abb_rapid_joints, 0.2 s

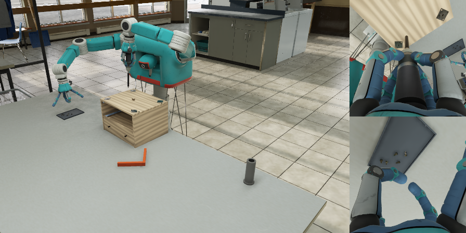R joints 76 53 -84 73 -78 69 132, 552 -284 851, -1 16 -99, 19 97 16, 8, tips 0 -11 111, 96 0 108, 0 11 111, -92 0 112. L joints 104 57 -65 109 -64 93 85, 383 125 1138, 2 -13 -99, 99 11 0, 22, tips 0 16 122, 17 0 122, 0 -20 122, -19 0 122. Torso joints 429. Base. Camera 1450 1383 1588, -68 -59 -43, -65 76 0
T_ROB_R: MoveAbsJ [76.2,53.4,-83.7,72.7,-78.0,68.9,132.2], vmax, fine, tool0;
T_ROB_R: g_MoveTo 8.2;
T_ROB_R: Set_thumb [0.0,-11.0,111.0];
T_ROB_R: Set_index [96.2,0.0,108.3];
T_ROB_R: Set_middle [0.0,10.7,110.9];
T_ROB_R: Set_ring [-92.1,0.0,112.1];
T_ROB_L: MoveAbsJ [103.9,56.5,-64.8,108.9,-64.1,92.9,84.8], vmax, fine, tool0;
T_ROB_L: g_MoveTo 22.0;
T_ROB_L: Set_thumb [0.0,15.6,121.7];
T_ROB_L: Set_index [17.2,0.0,122.3];
T_ROB_L: Set_middle [0.0,-19.7,121.8];
T_ROB_L: Set_ring [-18.6,0.0,122.3];
Set_torso [429.3];
Set_base [0.0,0.0,0.0];

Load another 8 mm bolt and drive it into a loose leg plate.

T_ROB_R: MoveAbsJ [76.5,47.8,-87.3,66.9,-83.7,69.4,127.5], vmax, fine, tool0;
T_ROB_R: g_MoveTo 8.4;
T_ROB_R: Set_thumb [0.0,-11.1,111.1];
T_ROB_R: Set_index [96.3,0.0,108.2];
T_ROB_R: Set_middle [0.0,10.8,110.8];
T_ROB_R: Set_ring [-96.0,0.0,108.2];
T_ROB_L: MoveAbsJ [103.2,62.1,-63.4,112.0,-62.1,95.1,83.1], vmax, fine, tool0;
T_ROB_L: g_MoveTo 7.2;
T_ROB_L: Set_thumb [-1.0,-8.7,104.7];
T_ROB_L: Set_index [-16.9,7.0,96.2];
T_ROB_L: Set_middle [-4.0,10.3,101.8];
T_ROB_L: Set_ring [18.4,7.0,93.4];
